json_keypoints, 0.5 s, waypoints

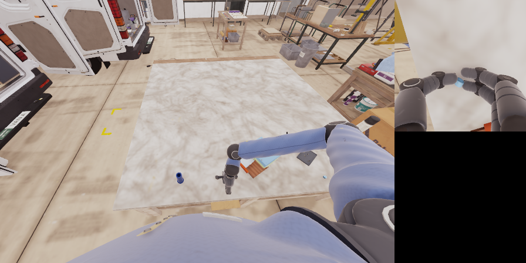R 400 -230 3, -2 -5 -100, 100 -9 -2, 7, tips 0 -17 159, 15 10 158, -15 15 160. Base. Head -4 51. Camera 131 -12 952, 62 -4 -78, -7 -100 0
{"arm": {"points": [402.8, -224.4, 123.0, 386.9, -228.7, 3.4, 413.9, -231.1, 3.0], "thumb": [0.0, -17.1, 158.7], "index": [15.2, 10.2, 158.0], "middle": [-15.2, 14.8, 160.2]}, "base": [0.0, 0.0, 0.000], "head": [-0.066, 0.896]}

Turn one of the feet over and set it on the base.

{"arm": {"points": [416.1, -345.2, 236.5, 404.7, -296.0, 127.2, 424.5, -293.6, 128.1], "thumb": [0.0, -12.2, 156.1], "index": [15.2, 10.1, 158.1], "middle": [-15.2, 6.3, 155.8]}}
